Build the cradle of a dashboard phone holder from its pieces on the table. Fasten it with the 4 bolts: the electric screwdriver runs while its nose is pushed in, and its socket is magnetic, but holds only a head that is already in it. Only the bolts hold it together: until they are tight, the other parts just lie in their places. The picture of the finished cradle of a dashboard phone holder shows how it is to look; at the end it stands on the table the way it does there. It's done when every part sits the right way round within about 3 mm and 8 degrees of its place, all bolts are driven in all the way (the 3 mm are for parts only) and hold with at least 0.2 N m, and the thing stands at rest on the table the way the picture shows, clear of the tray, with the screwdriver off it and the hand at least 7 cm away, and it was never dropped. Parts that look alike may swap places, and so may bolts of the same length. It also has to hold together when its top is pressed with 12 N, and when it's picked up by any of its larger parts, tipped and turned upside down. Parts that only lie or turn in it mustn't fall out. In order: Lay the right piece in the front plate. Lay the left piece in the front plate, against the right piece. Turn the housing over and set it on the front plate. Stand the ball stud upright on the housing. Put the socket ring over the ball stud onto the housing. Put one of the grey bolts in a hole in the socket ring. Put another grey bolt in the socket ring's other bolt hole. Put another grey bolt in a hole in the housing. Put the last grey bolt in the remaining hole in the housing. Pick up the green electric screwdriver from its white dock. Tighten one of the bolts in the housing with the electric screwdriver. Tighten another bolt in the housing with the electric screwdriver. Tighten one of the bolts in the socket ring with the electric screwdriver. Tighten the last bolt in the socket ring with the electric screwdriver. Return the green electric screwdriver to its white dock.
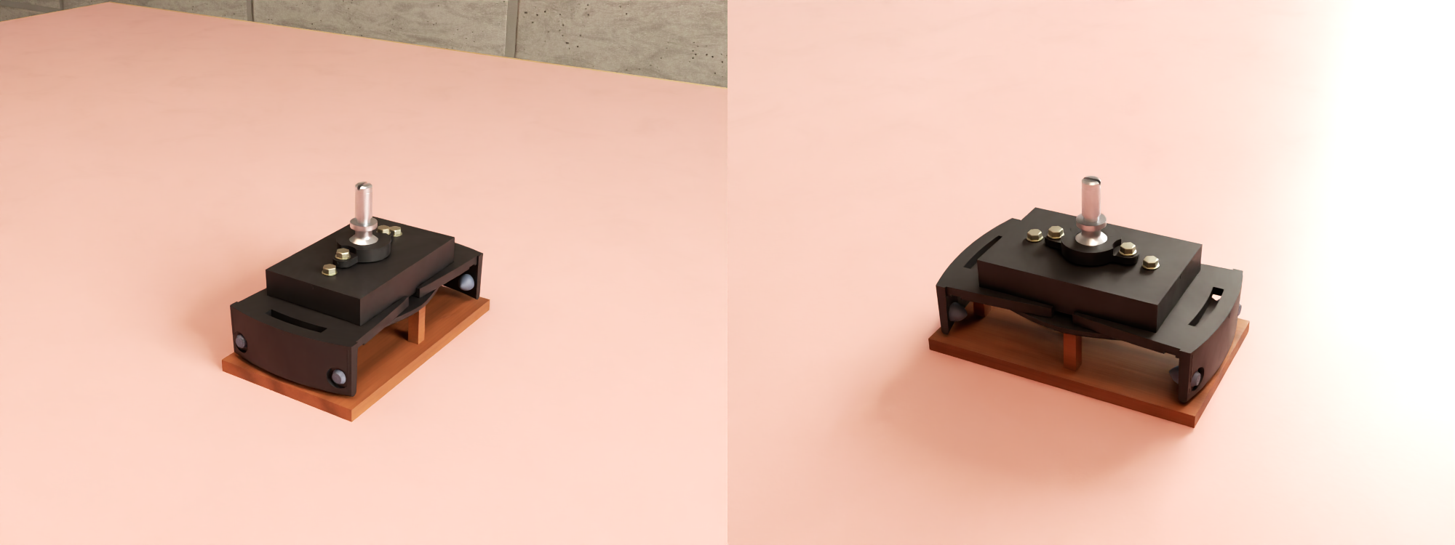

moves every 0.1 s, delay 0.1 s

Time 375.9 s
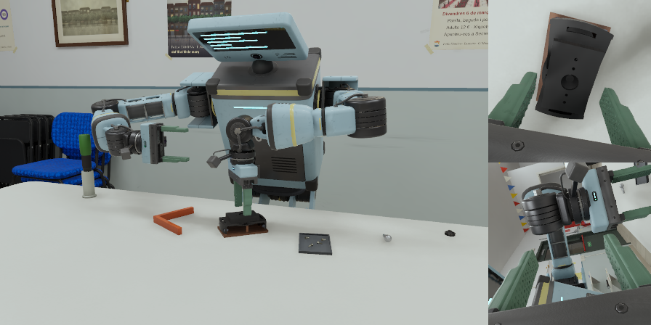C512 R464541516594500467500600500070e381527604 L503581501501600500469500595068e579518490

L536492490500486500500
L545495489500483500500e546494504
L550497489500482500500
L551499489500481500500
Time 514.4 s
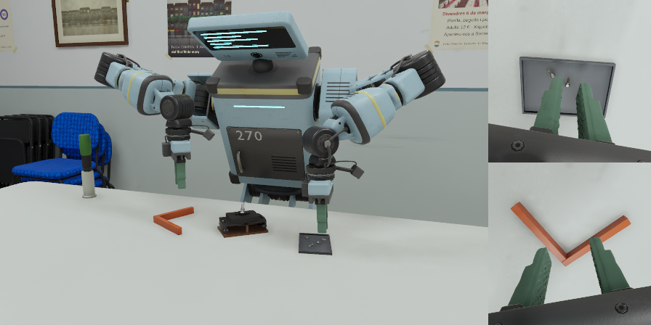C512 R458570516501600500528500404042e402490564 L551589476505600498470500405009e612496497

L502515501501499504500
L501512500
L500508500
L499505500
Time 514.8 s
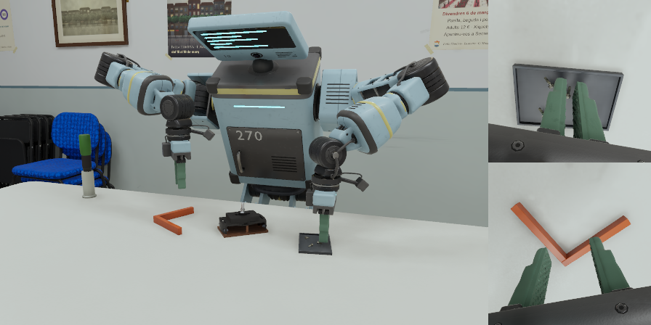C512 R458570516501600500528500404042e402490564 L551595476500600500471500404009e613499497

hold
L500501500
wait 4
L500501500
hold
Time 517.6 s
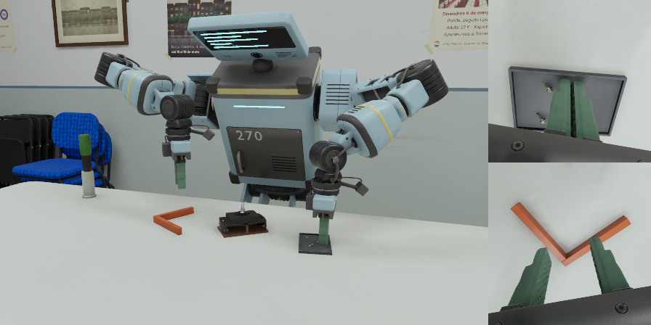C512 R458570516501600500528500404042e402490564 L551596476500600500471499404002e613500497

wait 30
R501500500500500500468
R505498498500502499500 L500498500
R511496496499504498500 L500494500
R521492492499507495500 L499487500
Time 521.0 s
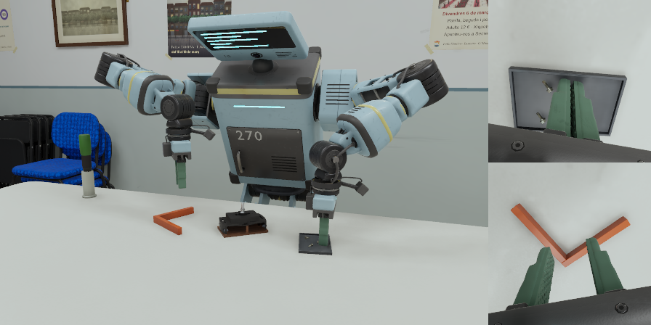C512 R459569516502600500526499403021e403490563 L551596476500600500471500404002e613499497

R531488488499510493500 L499481502501501501500
R537485484498512491500 L497476509503501506500
R543483482498514490500e517494485 L494473517504500512500
R546482482499515489500 L488471528506500519500
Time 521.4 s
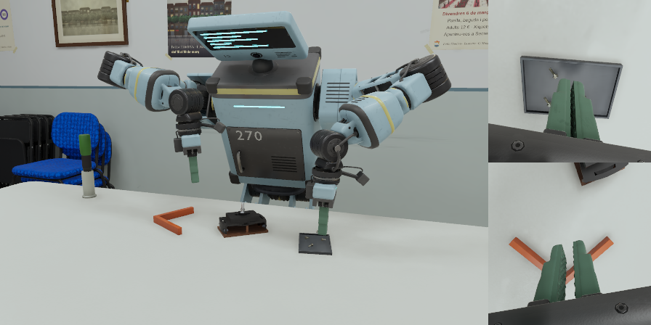C512 R473564510513599496510495401010e409489557 L550587479493600502470500405002e620496501

R547482482499515489500 L482469536509501526500
R546484483500515489500e521498485 L478471537511501530500
R546483482500514489500 L474471533511501531500
R544485483501513489500 L468476522511501532500
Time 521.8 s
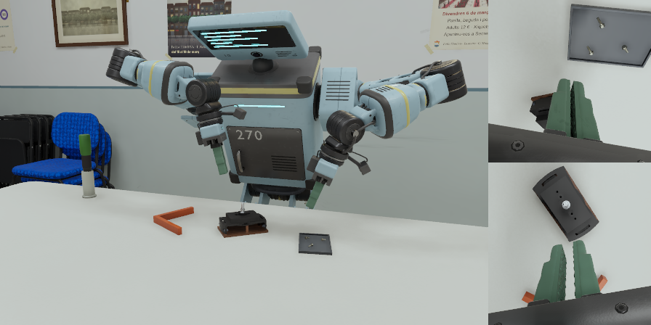C512 R494556502527596491486495401010e419487549 L542574494456588515469501405002e637502511

R541488484501512489500e521499487 L462480508510501533500
R533497486501510491500 L460487495509501530500
R525503489501507494500 L462491488508500526500
R516509493 L470494488506500520500
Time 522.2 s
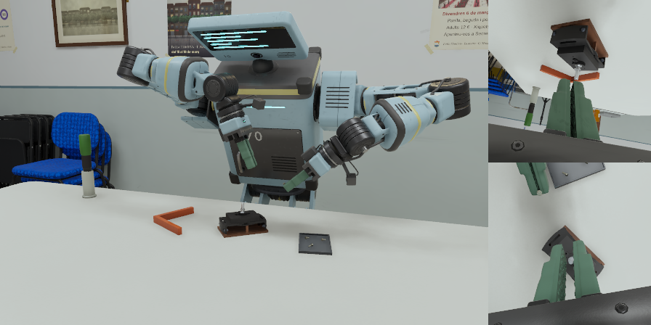C512 R511553495539591487469500405010e427488544 L525565496423557528467501406002e636514508

R508513496 L480495491504500513500
R505512498 L490498496502499506500
R503508498 L496500499
L499500500500500501500
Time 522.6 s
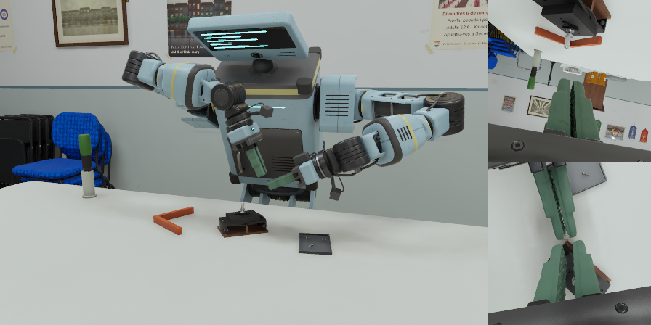C512 R515557493540591487468500405010e430491542 L518564493415543530467500406002e633519507

hold
hold
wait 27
R501501500
R501503501
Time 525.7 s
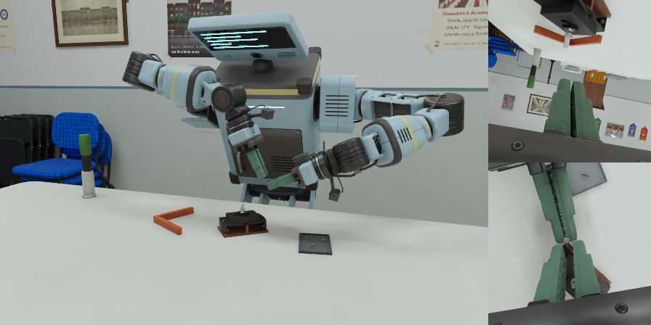C512 R515558493540591487468500405010e430491542 L518564493414542530467500406002e633519507

R502504501500501500500
R502505501
R502505500
R502505500
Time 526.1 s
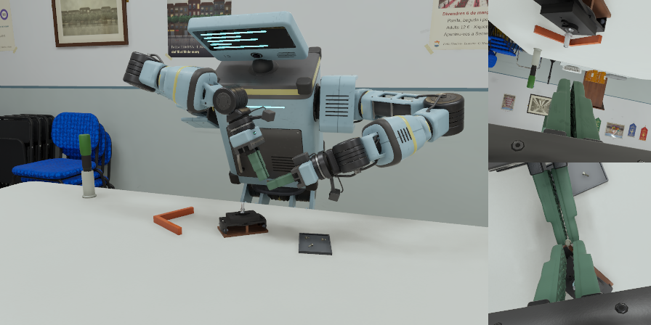C512 R516560494540591486467500406010e431492541 L518564493414542530467500406002e633519507

R501504499
R501503499
R501502500
R501502500
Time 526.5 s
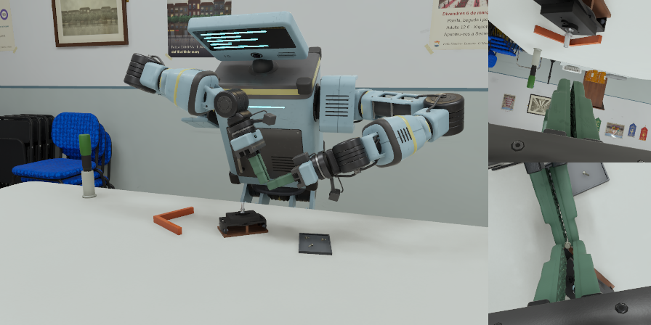C512 R516562493540591486467500406010e431493541 L518564493414542530467500406002e633519507

R501502500
R501503500
R500500500 L500500500
hold
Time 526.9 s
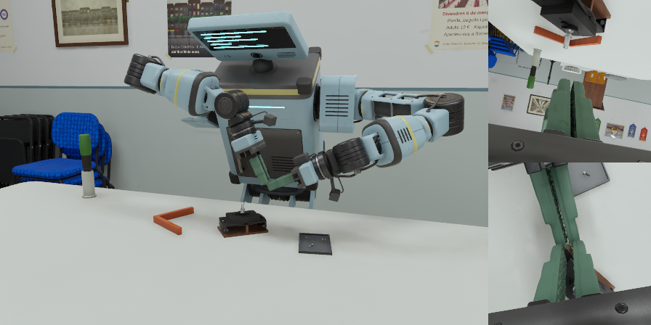C512 R516562493540591486467500406010e431493540 L518564493414542530467500406002e633519507

hold
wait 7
R500500500500500500497
hold
hold
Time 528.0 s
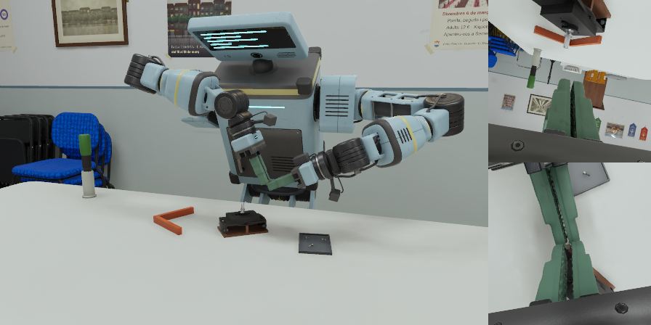C512 R516562493540591486467500406007e431493540 L518564493414542530467500406002e633519507

hold
hold
R500500500500500500497
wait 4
L500500500500500500515
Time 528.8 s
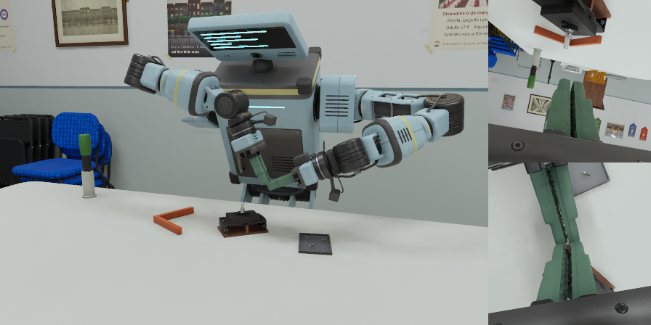C512 R516562493540591486467500406006e431493540 L518564493414542530467500406002e633519507

L500500500500500500510
hold
hold
hold
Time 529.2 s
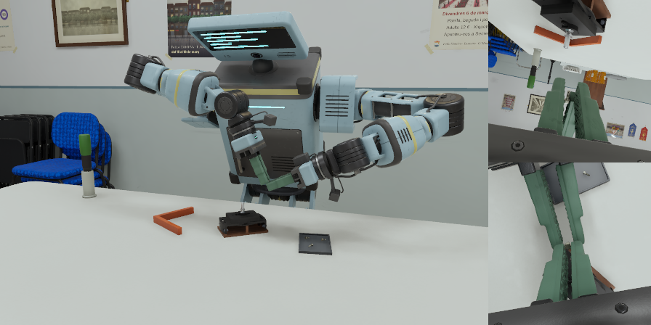C512 R516562493540591486467500406006e431493540 L518564493414542530467500406012e633519507

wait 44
L501499500
R499498501 L503498499
R498497502 L508495497
R495496503500499501500 L514491494498501500500
R490497504500497503500 L519488491495502499500
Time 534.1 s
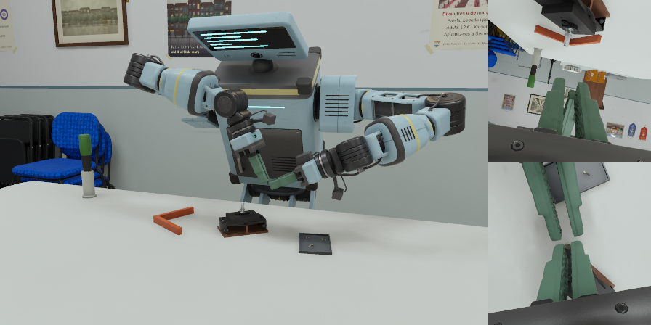C512 R515561494539591487467500405006e430492541 L522562492414542530466499406012e635518508

R480505506501493506500 L519485490490505498500
R472515508502489508500 L517482489483508497512
R466525509502487510500 L512480489475512495500
R465531509502486511500 L509479488470517494500
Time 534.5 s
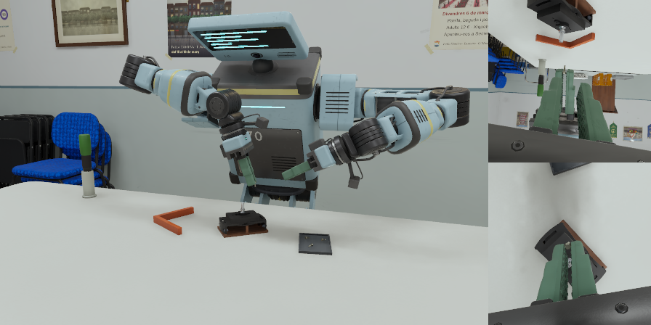C512 R504567497530595493482499402006e426494543 L529554487420554527455477414024e638512511

R473531508502489508500 L508481488469520493500
R483526506501493505500 L509486488470521493500
R491521504501496503500e501506498 L509496488470522492500
R497516501 L508508489472524492500
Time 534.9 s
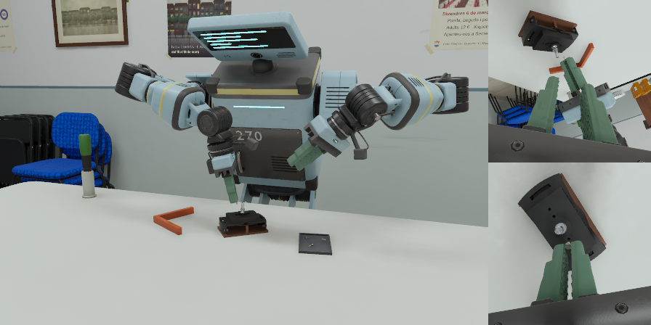C512 R495578500522598499494500400006e424499543 L533548481435573521428450451024e635506509

R500510499 L506520490474525491500
R501506499 L506529491475526490500
L507531492477528489500
L507531492479529489500
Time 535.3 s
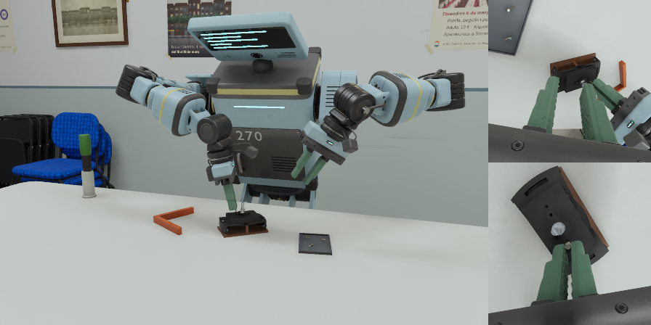C512 R495582500522598499495500400006e424500542 L536559477454588512412453504024e630505505

L507531492480530488500e486504490
L507530492482530487500
L507529493484531486500
L506528493486531487500
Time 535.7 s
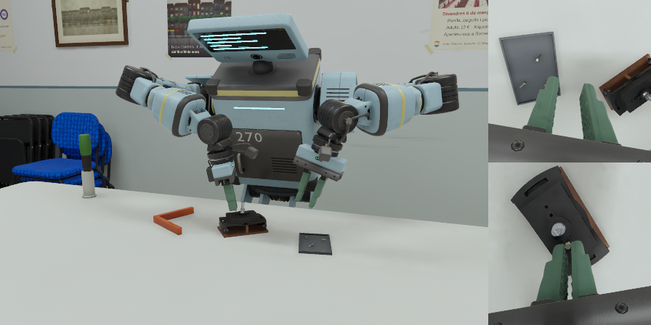C512 R495581500522598499494500400006e424501542 L539573473476597503420478555024e623506500

L506530494489528487500
L505529495491523489500
L504525497494516492500e489509494
L502520499497509496500
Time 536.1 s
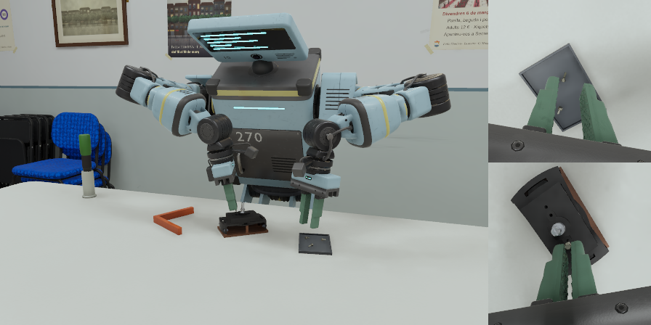C512 R495582500522598499494500400006e424501542 L541585471492600495443499582024e616508497

L501514499
L500507499
L500503500
hold
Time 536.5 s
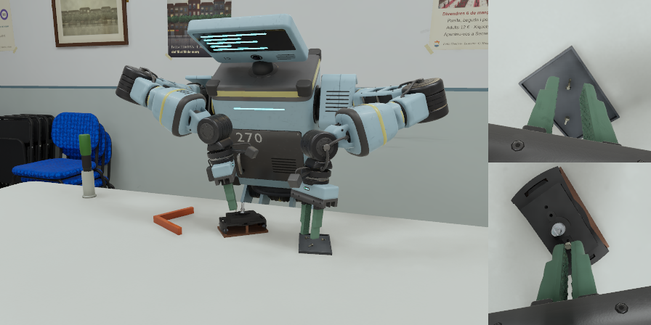C512 R495581500522598499494500400006e424501542 L541589471492600495445500584024e615510496

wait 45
R500501500
R500503500
R501504500
hold
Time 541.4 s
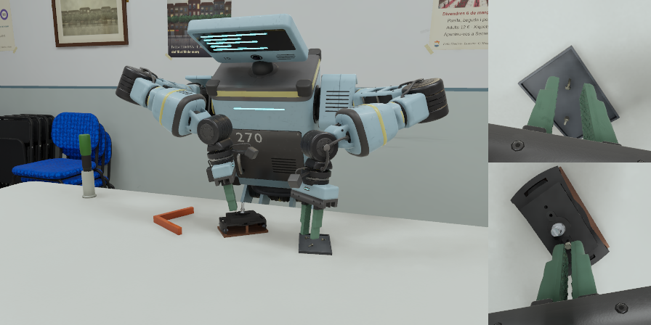C512 R495582500522598499494500400006e424501542 L541589471492600495445500583024e615510496

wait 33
R500500501
R500500501501500500500
R500501501502500500500
hold
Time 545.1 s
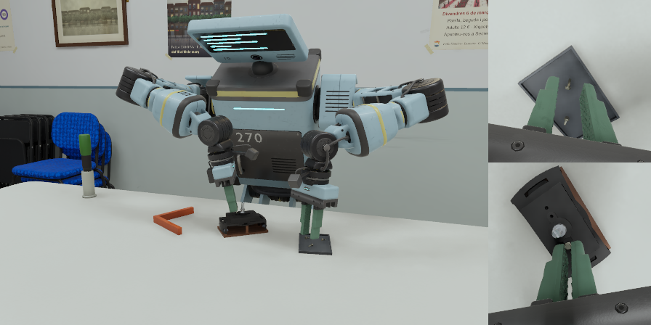C512 R496583500522598500494501400006e424502541 L541589471492600495445500583024e615510496

R500501500
R500501500
R500502500
R500503500
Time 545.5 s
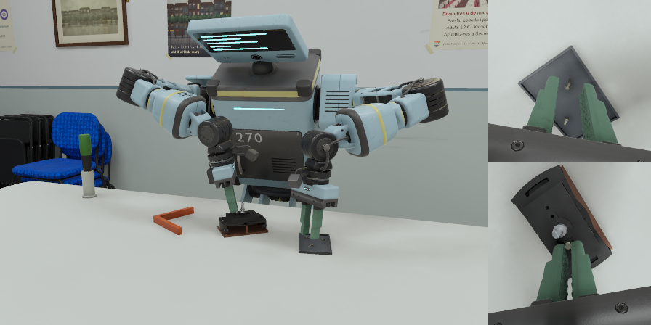C512 R496583501522598501495502400006e425502541 L541589471492600495445500583024e615510496

R500500500
hold
hold
hold
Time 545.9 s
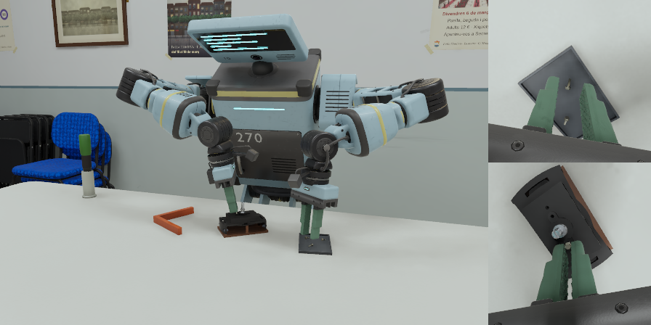C512 R496583501522598501495502400006e424502541 L541589471492600495445500583024e615510496

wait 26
R500499500
hold
R500500500
R500502500
hold
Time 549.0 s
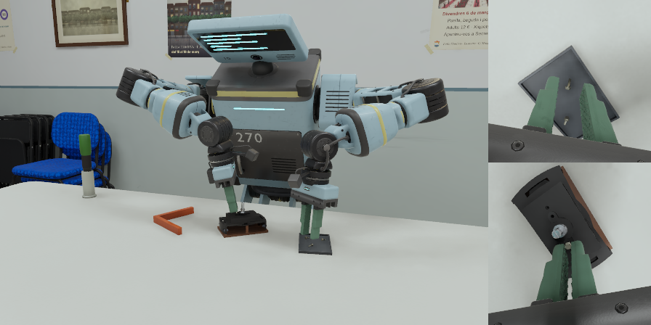C512 R496583501522598501495502400006e424502541 L541589471492600495445500583024e615510496

R500500500
hold
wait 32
R501499499
hold
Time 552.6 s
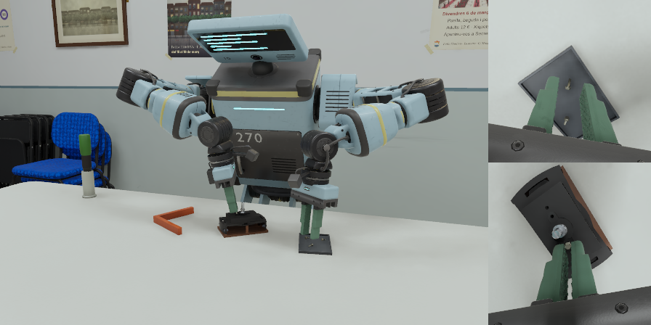C512 R496583500522598501494502400006e425502541 L541589471492600495445500583024e615510496

R500500499
R500501499
hold
R500501500
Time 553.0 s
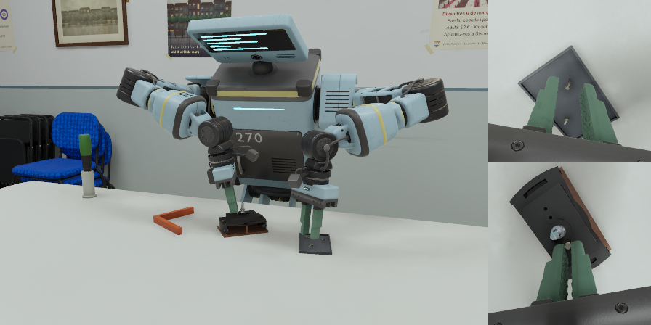C512 R496583500522598501495502400006e425502541 L541589471492600495445500583024e615510496

R500502500
hold
R500500500
hold
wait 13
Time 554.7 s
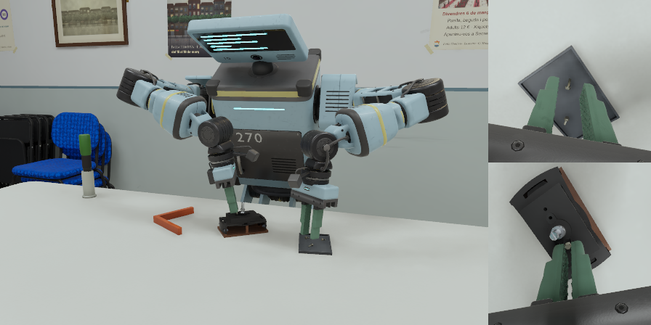C512 R496583500522598501494502400006e425502541 L541589471492600495445500583024e615510496

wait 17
R500499500
R499500500
R499501500
R500502501
hold
R500500500
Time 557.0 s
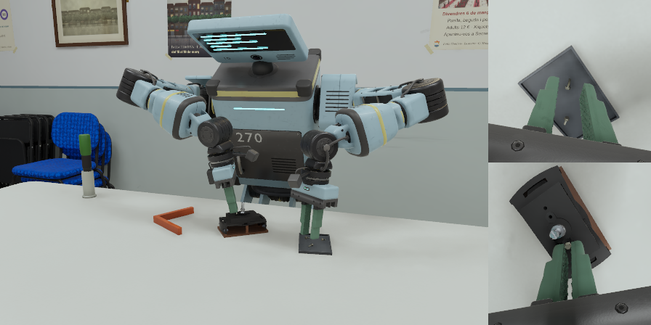C512 R496583500522598501494502400006e425503541 L541589471492600495445500583024e615510496

hold
hold
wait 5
R501497500
R500495501
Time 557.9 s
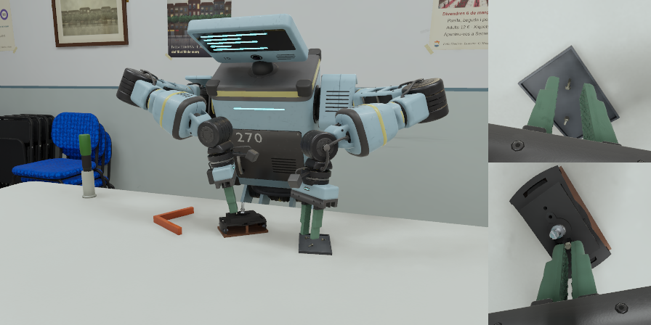C512 R496583500522598501494502400006e425502541 L541589471492600495445500583024e615510496

R500496501
hold
hold
hold
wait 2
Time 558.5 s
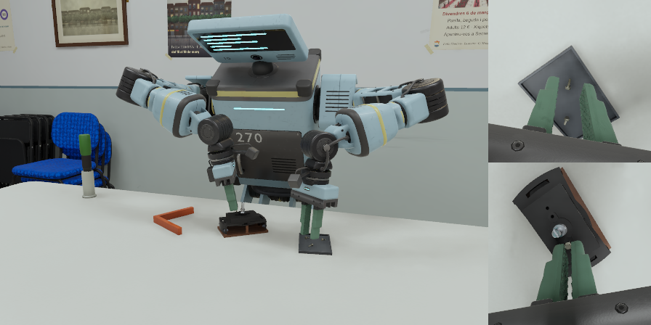C512 R496582500522598501494502400006e424502542 L541589471492600495445500583024e615510496

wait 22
R500501500
R500502499499500500500
R500503499
R500503500499500501500
R500503500
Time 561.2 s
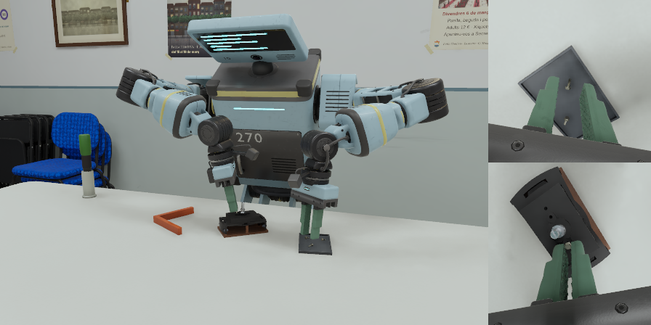C512 R496583500521598499494501400006e425502541 L541589471492600495445500583024e615510496

R500502500500500500500
R499502500
R499502500
R500503500
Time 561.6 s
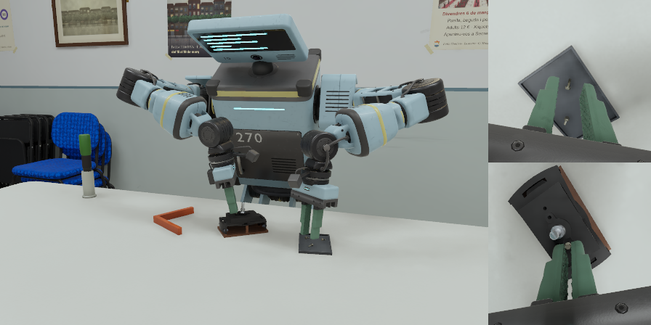C512 R496584500521598499494501400006e425503541 L541589471492600495445500583024e615510496

R500503500
R500502500
R500502499
R500503499
R500500500
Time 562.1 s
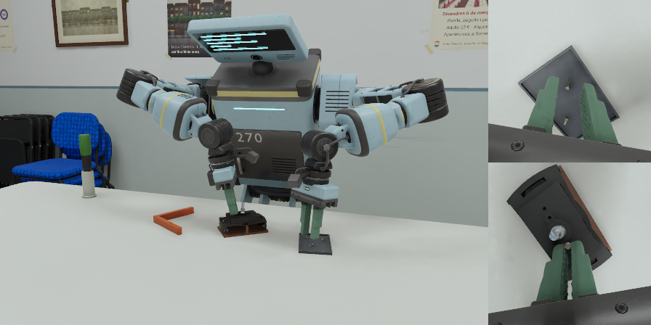C512 R496584500521598499494501400006e425503541 L541589471492600495445500583024e615510496

hold
hold
hold
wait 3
R500500500500500500506
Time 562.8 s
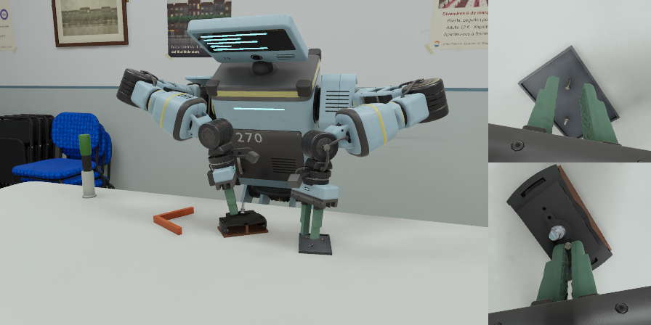C512 R496584500521598499494501400006e425503541 L541589471492600495445500583024e615510496

hold
hold
hold
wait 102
L500500500500500500496
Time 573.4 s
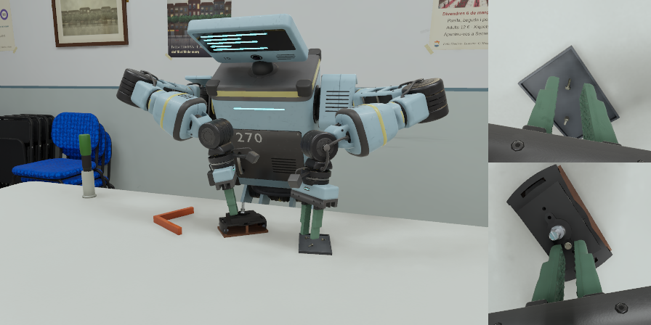C512 R496584500521598499494501400012e425503541 L541589471492600495445500583024e615510496

L499504500
L498508500500501500496
L498511500
L498512500500501500496
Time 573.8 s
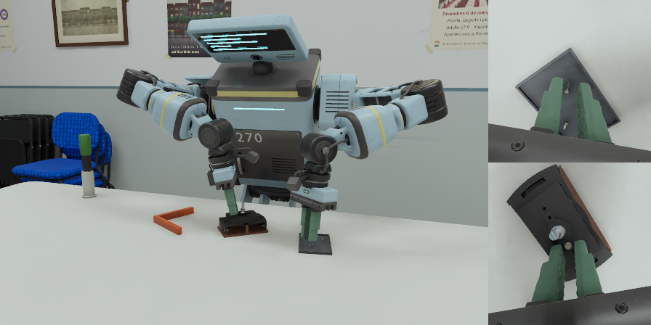C512 R496584500521598499494501400012e425503541 L540593471492600495446500584012e614511496

L499510500
L500506499500500500497
L500503499
L500501500
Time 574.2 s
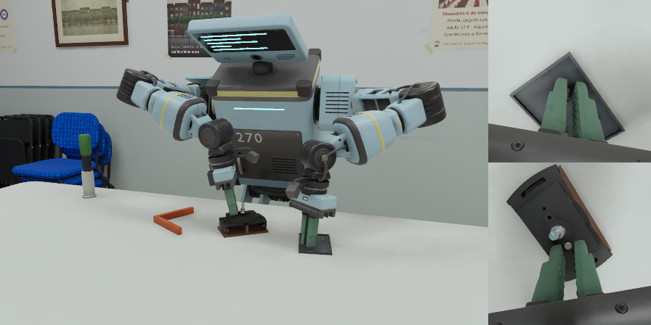C512 R496584500521598499494501400012e425503541 L540595471492600495446500584008e613512495

hold
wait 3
L501501500
L501502500
L500503500
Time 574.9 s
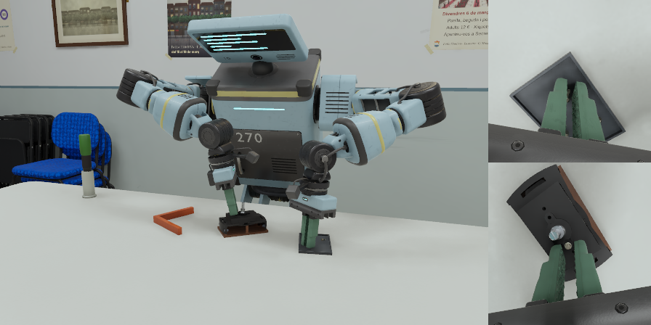C512 R496584500521598499494501400012e425503541 L541596471492600495446500584008e613512495

L500503500
L500502500
L500500500
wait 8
L500500500500500500497
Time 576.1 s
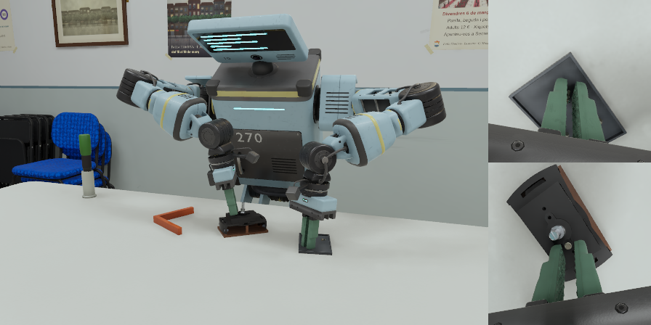C512 R496584500521598499494501400012e425503541 L541596471492600495446500584008e613512495

hold
hold
L500500500500500500497
hold
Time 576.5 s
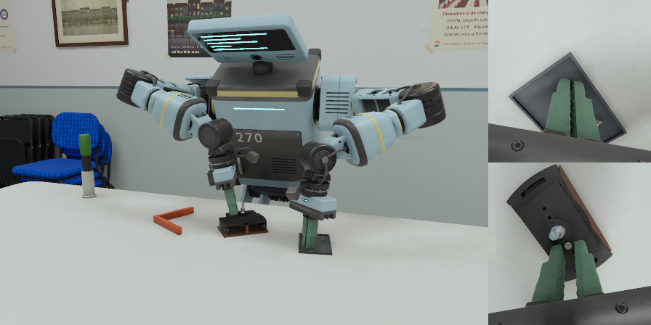C512 R496584500521598499494501400012e425503541 L541596471492600495446500584002e613512495

hold
L500500500500500500505
hold
hold
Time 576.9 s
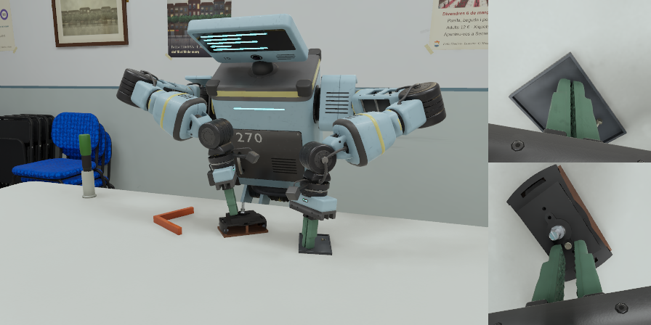C512 R496584500521598499494501400012e425503541 L541596471492600495446500584002e613512495

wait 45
R500499500 L500499500
R500496500 L499496500
R500492500 L499492500
R500485500500501500500 L499487500
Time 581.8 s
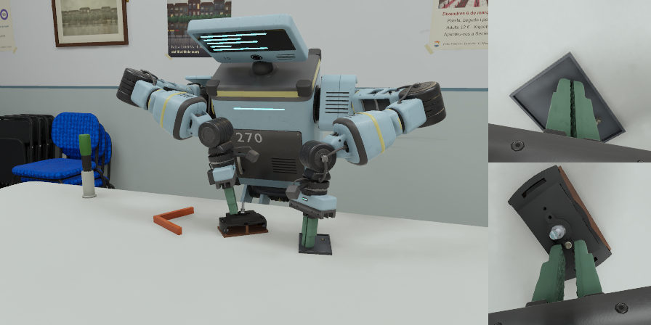C512 R496583500521598499494501400012e425502541 L540594471492600495446500584002e613511495

R503478500499503499500 L500482500501498500500
R509472500497508498500 L500478502505492501500
R516469499495515498503 L500478505509486502500
R526466497492524496500 L500480507514479502500
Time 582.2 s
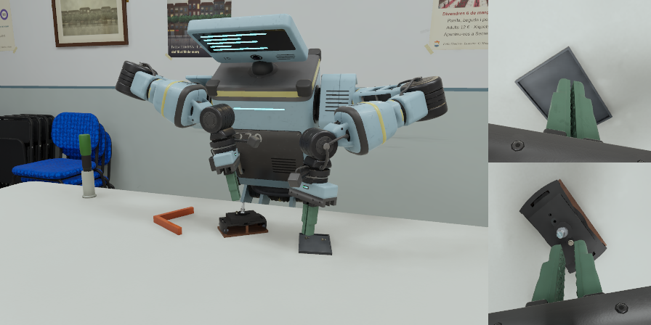C512 R499571500523597492481496402012e425494543 L540585472491600501437493577002e615508496

R532465496490529493500e518462505 L500482509518474501500
R532468496489530491496 L500483510519473500500
R531472497490529490500 L499483510519473499500e501502500
R532479497491527488500e523481501 L498483511521472497500
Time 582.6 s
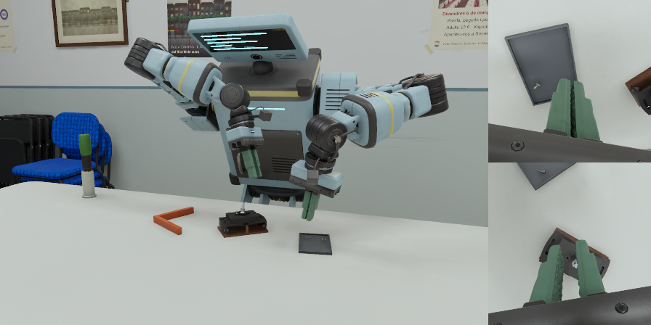C512 R513557498525591466440487421015e434479545 L540578476485596524412476541002e615507497

R533484496490527487500e522494494 L498482512523471495500
R535490495490526486500 L498481512523472492500
R535499496492524485505 L500482513524473490500
R531503494493518487500 L500482511522476490500
